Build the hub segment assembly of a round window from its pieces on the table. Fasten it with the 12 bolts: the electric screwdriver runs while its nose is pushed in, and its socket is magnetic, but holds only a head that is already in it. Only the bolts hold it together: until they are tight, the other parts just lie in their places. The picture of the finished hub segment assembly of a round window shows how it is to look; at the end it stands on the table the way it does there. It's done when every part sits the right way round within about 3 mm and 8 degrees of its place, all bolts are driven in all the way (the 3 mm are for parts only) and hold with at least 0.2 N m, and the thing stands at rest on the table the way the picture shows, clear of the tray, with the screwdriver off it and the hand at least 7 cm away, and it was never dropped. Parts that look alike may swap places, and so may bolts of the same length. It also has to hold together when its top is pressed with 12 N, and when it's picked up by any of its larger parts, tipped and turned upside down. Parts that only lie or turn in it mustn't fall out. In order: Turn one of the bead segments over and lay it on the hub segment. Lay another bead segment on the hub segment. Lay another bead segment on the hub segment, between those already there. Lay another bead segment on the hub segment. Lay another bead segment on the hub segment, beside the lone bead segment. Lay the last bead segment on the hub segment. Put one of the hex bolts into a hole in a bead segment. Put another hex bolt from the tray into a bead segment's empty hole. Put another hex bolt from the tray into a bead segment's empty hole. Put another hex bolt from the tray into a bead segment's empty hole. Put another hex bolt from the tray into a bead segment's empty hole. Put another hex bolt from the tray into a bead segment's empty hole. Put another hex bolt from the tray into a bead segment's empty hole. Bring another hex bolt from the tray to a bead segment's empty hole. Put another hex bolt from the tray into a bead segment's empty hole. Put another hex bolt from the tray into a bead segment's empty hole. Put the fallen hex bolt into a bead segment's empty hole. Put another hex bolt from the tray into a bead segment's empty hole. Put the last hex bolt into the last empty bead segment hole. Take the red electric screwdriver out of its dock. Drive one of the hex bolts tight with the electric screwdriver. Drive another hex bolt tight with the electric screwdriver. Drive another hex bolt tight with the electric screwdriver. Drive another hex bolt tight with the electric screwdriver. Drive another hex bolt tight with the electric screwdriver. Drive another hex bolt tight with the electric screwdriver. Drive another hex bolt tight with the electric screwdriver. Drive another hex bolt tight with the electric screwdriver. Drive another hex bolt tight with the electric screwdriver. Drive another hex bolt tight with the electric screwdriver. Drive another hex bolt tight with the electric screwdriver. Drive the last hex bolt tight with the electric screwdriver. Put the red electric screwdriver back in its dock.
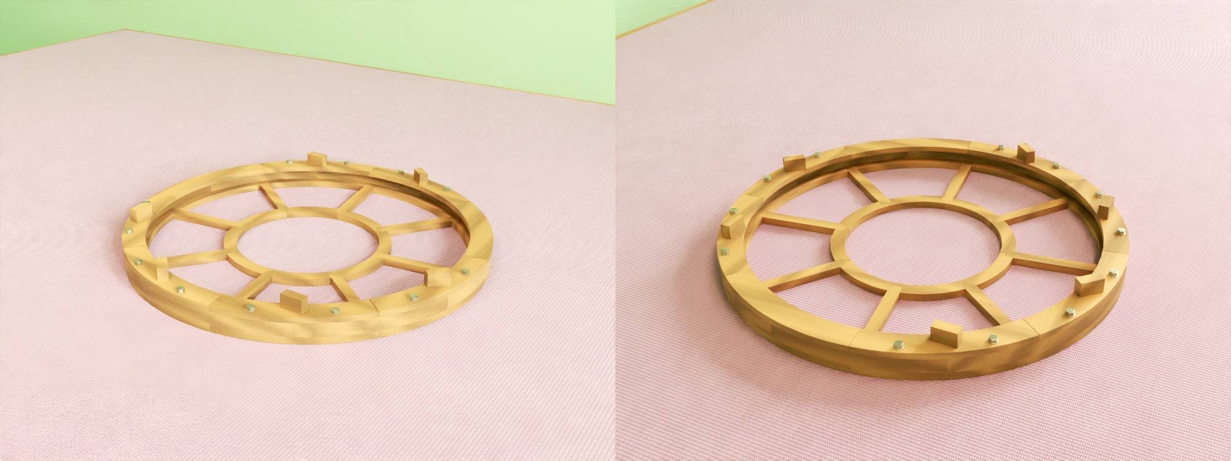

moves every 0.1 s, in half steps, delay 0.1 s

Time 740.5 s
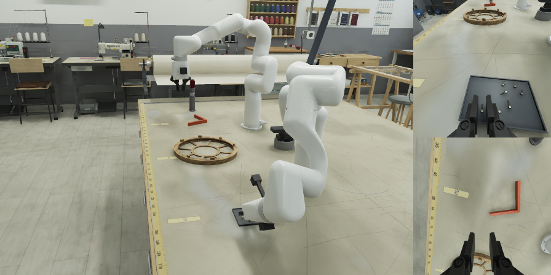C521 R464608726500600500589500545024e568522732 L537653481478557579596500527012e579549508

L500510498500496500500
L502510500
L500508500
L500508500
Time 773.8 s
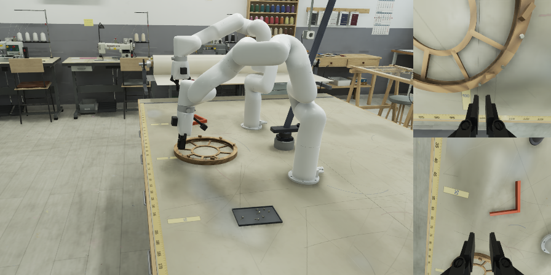C521 R464608726500600500589500545024e568522732 L474643596490599495529498404010e566531564

L524494414508458483500
L525494417508458485500
L531498421510460485500
L531498421512460487500
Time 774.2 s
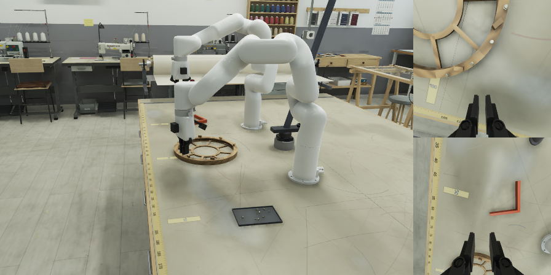C521 R464608726500600500589500545024e568522732 L479642577503600500557498418010e569530559

L531498419512458487500
L535498422512458487500
L535496418513458490500
L537498418515458490500
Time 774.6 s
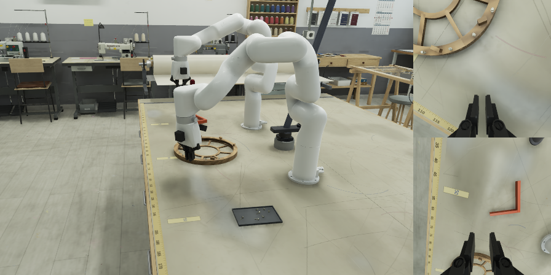C521 R464608726500600500589500545024e568522732 L486641561510599510579498439010e573528555

L536500424515460492500
L540502427517458492500
L543504421517456494500
L545504421519456496500
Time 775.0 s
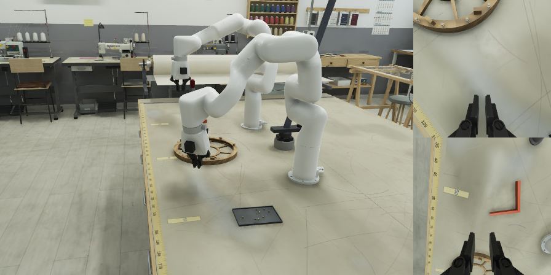C521 R464608726500600500589500545024e568522732 L494641544511596525594498466010e576527551

L546502426518456498500
L546500426518456498500
L543498433518456500500
L547502434518456500500
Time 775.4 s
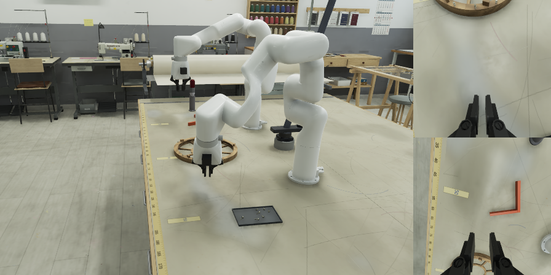C521 R464608726500600500589500545024e568522732 L504641528502592540600499498010e581526547

L549504434518456502500
L551504436520456505500
L553504438519454509500
L552504440517454508500
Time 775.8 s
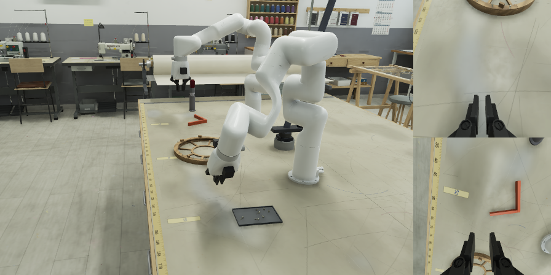C521 R464608726500600500589500545024e568522732 L515642512483585550594499535010e585526543

L554506441517452508500
L552506444517452512500
L556510445514452514500
L560512444514450514500
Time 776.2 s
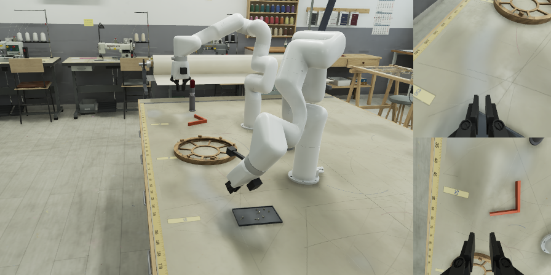C521 R464608726500600500589500545024e568522732 L525643501461577551579499561010e589526540

L556512447514450516500
L555516449512448518500
L546518458510452517500
L542520461508454517500
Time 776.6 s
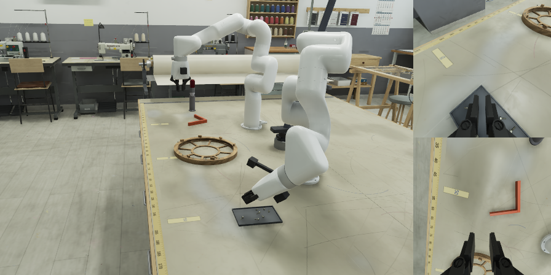C521 R464608726500600500589500545024e568522732 L537646490436567539551499586010e592526536

L532520472504462515500
L525520481503474510500
L512518489501488504500
L507514495e487508488
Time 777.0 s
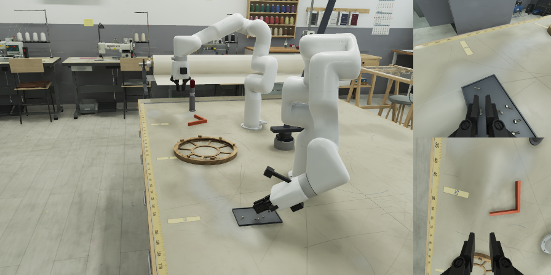C521 R464608726500600500589500545024e568522732 L544650483421558522526499597010e594528532

L502508498
hold
hold
hold
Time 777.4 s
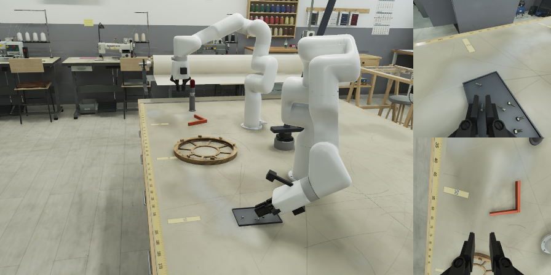C521 R464608726500600500589500545024e568522732 L545652482421558520524499597010e592529530

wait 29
L500504500500502500500
L498508500500506500500
L498510500500506500500
L498510500500506500500
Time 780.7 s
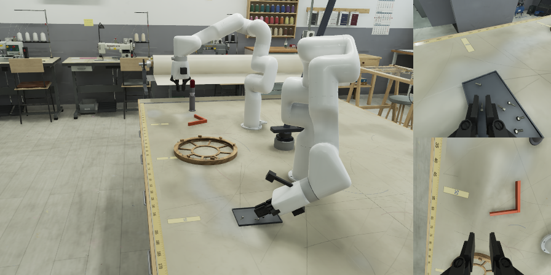C521 R464608726500600500589500545024e568522732 L545653483421558522526499596010e591529529

L500510500
L498508500
L500508500
L500506502
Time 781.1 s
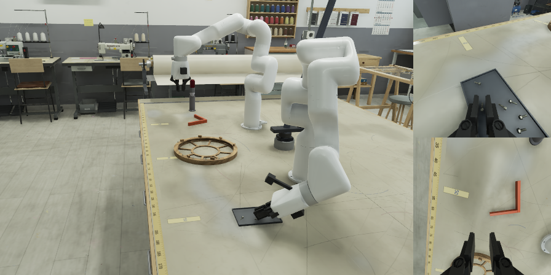C521 R464608726500600500589500545024e568522732 L545655482422558524529499596010e590531527

hold
hold
L500502502
L500504502
L500506502
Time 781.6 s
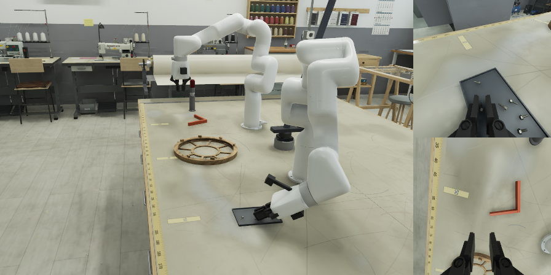C521 R464608726500600500589500545024e568522732 L545656483422558524529499596010e590531526

L500504500
L500504500
L502504500
hold
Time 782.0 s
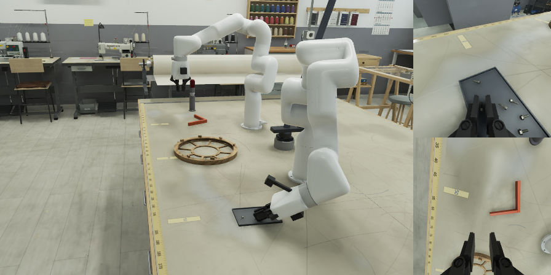C521 R464608726500600500589500545024e568522732 L545657483422558524529499596010e589532526

L502504500
L500500500500500500500
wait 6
L500502500
L500502500500500500495
L500502500500500500495
L500502500500500500495
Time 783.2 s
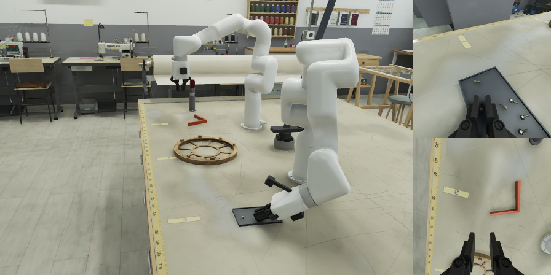C521 R464608726500600500589500545024e568522732 L545657483422557524529500596010e589532525

hold
hold
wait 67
L498496502
L494488503
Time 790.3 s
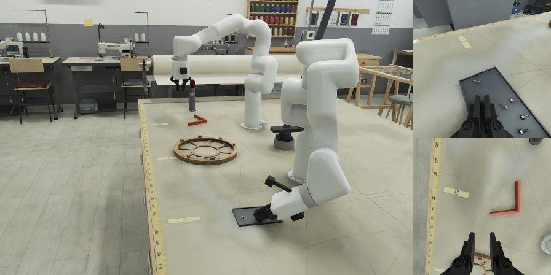C521 R464608726500600500589500545024e568522732 L545657483422557524529500596006e589532525

L484478512498504498500
L472472525499508496500
L461472535497518492500
L453474546494528487500
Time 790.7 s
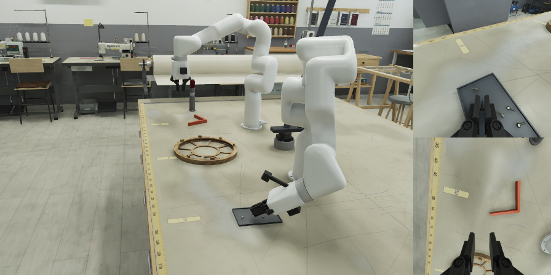C521 R464608726500600500589500545024e568522732 L542653485423559526532500595006e590529530

L448476556490534483500
L447482564490536483500
L446484569490538483500
L450488572488536484500
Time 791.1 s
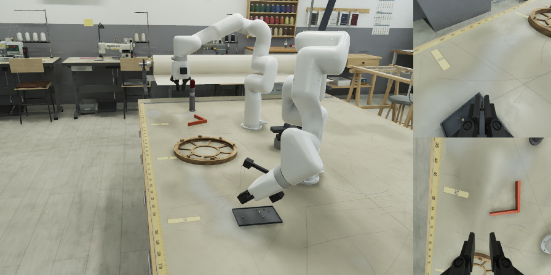C521 R464608726500600500589500545024e568522732 L531648497438568538553500585006e590525540

L454490571488536486500
L454490574486538486500
L460490573486536486500
L465490578485534488500
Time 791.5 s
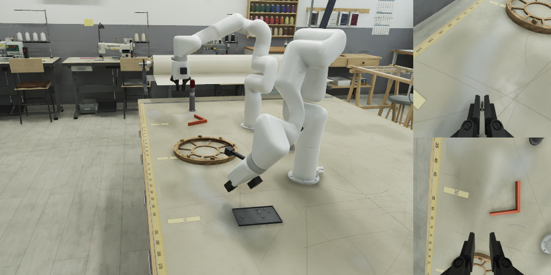C521 R464608726500600500589500545024e568522732 L521646512458578546574500567006e590524547

L471492581485534490500
L470490585483538492500
L477494584483536492500
L478494586481536493500
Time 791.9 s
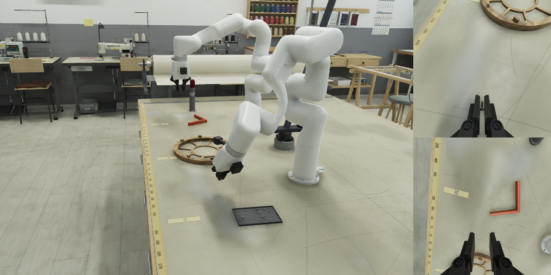C521 R464608726500600500589500545024e568522732 L514644530476586545589501546006e592522553

L486494589481536493500
L489494585480536495500
L494496586482536498500
L498496587482534498500
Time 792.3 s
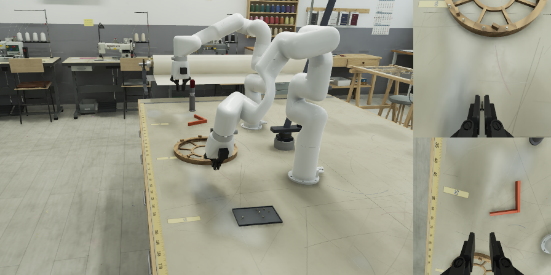C521 R464608726500600500589500545024e568522732 L511642548492593537598501520006e594522558

L506498590482536500500
L507498584482536502500
L512500588482536502500
L514498589479536503500
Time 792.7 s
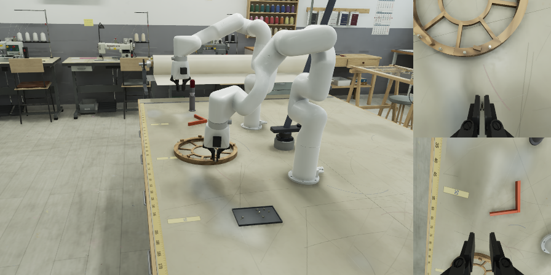C521 R464608726500600500589500545024e568522732 L511642567500597525600501493006e597521563

L519502585479538505500
L521504582481538506500
L524504580483536508500
L526502580483536510500
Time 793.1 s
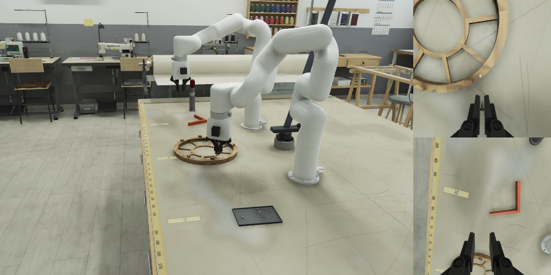C521 R464608726500600500589500545024e568522732 L515642585502599510594502466006e600521566

L530504575483536510500
L536504576485538510500
L542504574484538512500
L546504575486540514500
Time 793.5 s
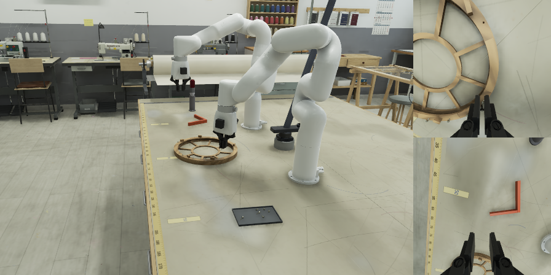C521 R464608726500600500589500545024e568522732 L522643602496600497581502442006e603521568

L550508565486538516500
L552512562488540517500
L550512561490540517500e522504513
L545514555490536517500
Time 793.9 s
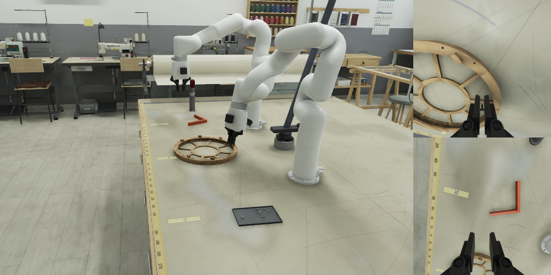C521 R464608726500600500589500545024e568522732 L533645617482598490560503420006e608522570

L538516546492534517500
L528518530494526513500
L518518519497516508500
L511516512
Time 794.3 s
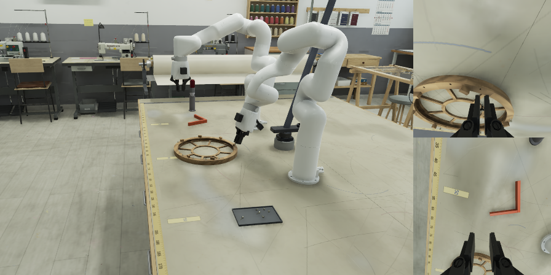C521 R464608726500600500589500545024e568522732 L541648626468594489538503408006e610522573

L505512505
hold
hold
hold
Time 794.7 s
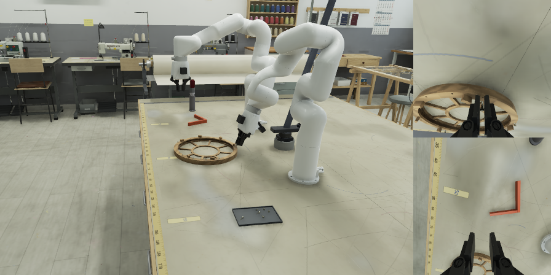C521 R464608726500600500589500545024e568522732 L542650628466594490536503407006e607522574

hold
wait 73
L500502500
L500504500
L498506500
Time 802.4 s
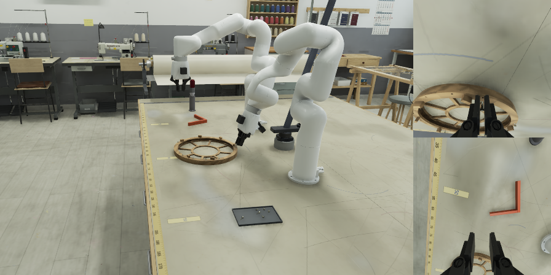C521 R464608726500600500589500545024e568522732 L542651628467594490536503407006e606522574

L498506500
L500506500
hold
L500504500
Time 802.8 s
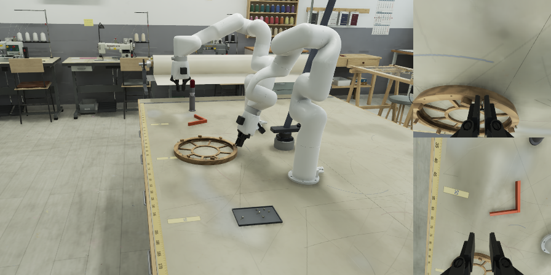C521 R464608726500600500589500545024e568522732 L542652628467594490536503407006e603522574

L500506500
hold
L500502500
L500502500
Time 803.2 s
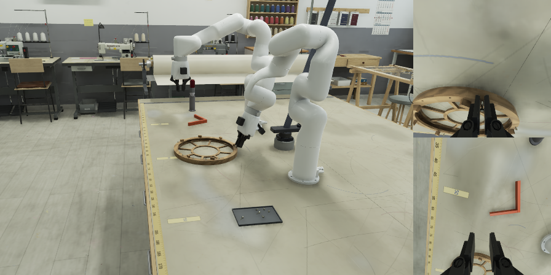C521 R464608726500600500589500545024e568522732 L542653628467594490536503407006e601522573

hold
hold
L500502500
hold
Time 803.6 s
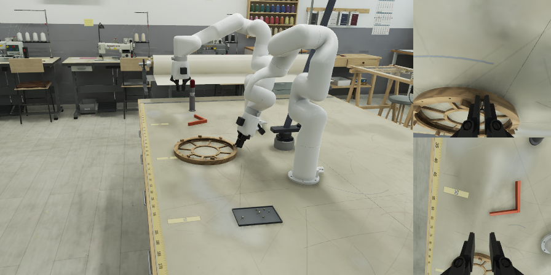C521 R464608726500600500589500545024e568522732 L542653628467594490536503407006e600522573

hold
hold
L500502500
hold
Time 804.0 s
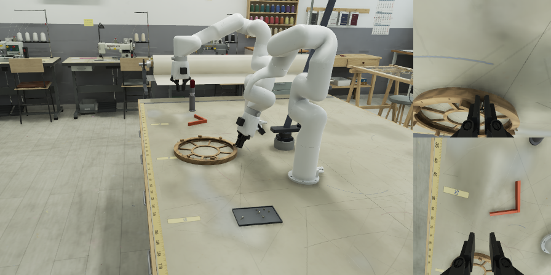C521 R464608726500600500589500545024e568522732 L542653628467594490536503407006e599522573

L500502500
L500502500
L500504498
hold
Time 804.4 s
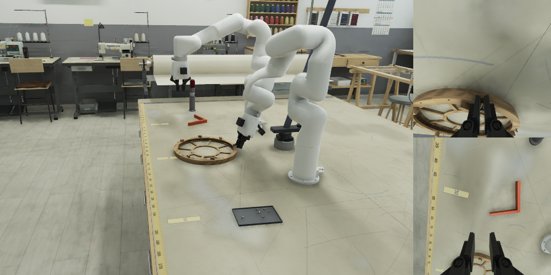C521 R464608726500600500589500545024e568522732 L542654628467594490536503407006e597522572

hold
hold
hold
hold
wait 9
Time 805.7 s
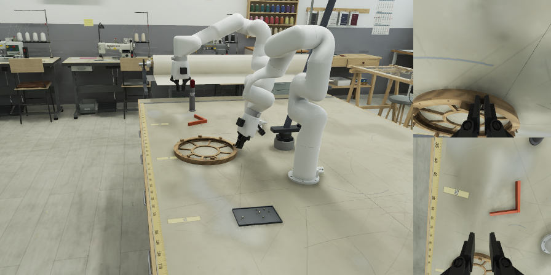C521 R464608726500600500589500545024e568522732 L542654627467594490536503407006e596522572

hold
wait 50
L500500500500500500505
hold
hold
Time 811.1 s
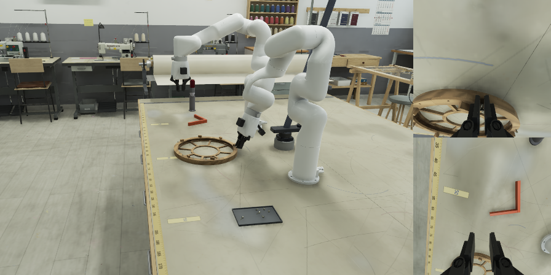C521 R464608726500600500589500545024e568522732 L542654627467594490536503407007e596522572

hold
hold
L500494498498500500500
L497486496e564500523
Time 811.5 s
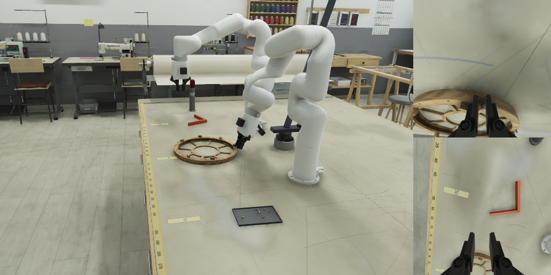C521 R464608726500600500589500545024e568522732 L542654627467594490536503407011e596522572

L485478488500498500500
L473472474502492500500
L459470460502482500500
L450472451500472500500
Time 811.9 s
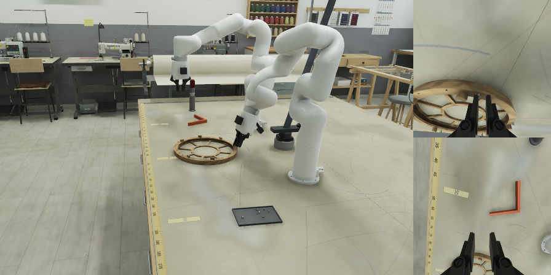C521 R464608726500600500589500545024e568522732 L539650624467594489538503408011e608522574

L442478436498466500500
L441480429498466500500
L444484420500464500500
L450488419500464500500
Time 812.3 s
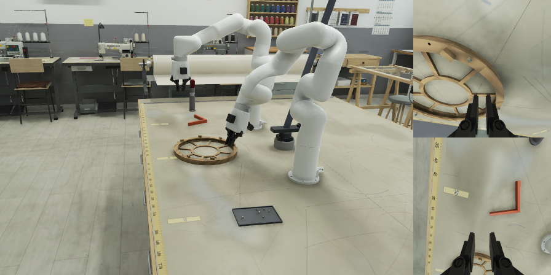C521 R464608726500600500589500545024e568522732 L528645612471594482558502419011e609522573

L457492417503466496500
L462492420505468493500
L469492417509468491500
L473494414513468490500
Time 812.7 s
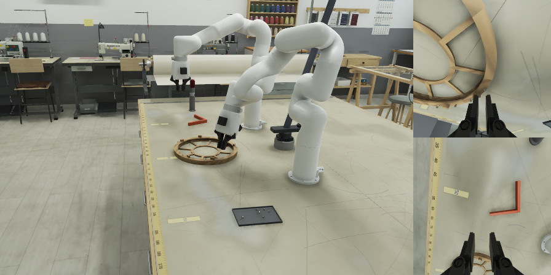C521 R464608726500600500589500545024e568522732 L518643594479595477577502436011e606522572

L476496406515468490500
L482498411515472490500
L484498409517470490500
L489500414519472492500
